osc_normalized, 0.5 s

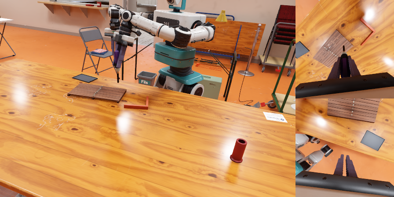R 376 -248 178, 0 0 -100, 64 -76 0, 10. L 543 36 204, 28 -1 -96, -3 100 -2, 27. Base. Camera 1171 1006 570, -60 -67 -44, -76 64 7

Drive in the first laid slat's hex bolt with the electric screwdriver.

[0.000, 0.000, 0.000, 0.000, 0.000, 0.000, 0.84, 0.087, -0.682, -0.008, 0.016, -0.074, -0.341, 1.00, 0.000, 0.000, 0.000]
